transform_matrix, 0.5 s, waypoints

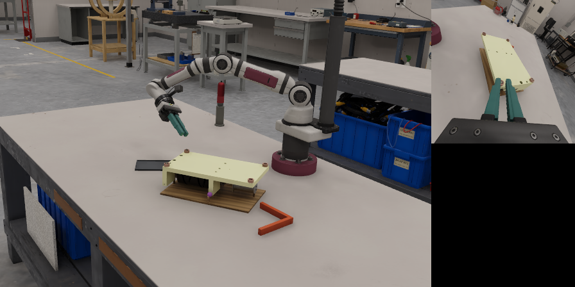R 393 -172 155, 3 88 -48, 93 15 34, 11. Camera 1306 1280 699, -56 -77 -32, -81 58 4
matrix: -0.367 0.930 0.031 0.393 0.454 0.150 0.878 -0.172 0.812 0.336 -0.477 0.155; gripper: 0.011

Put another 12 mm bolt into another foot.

matrix: -0.701 0.668 -0.250 0.392 0.393 0.654 0.647 -0.200 0.595 0.356 -0.721 0.135
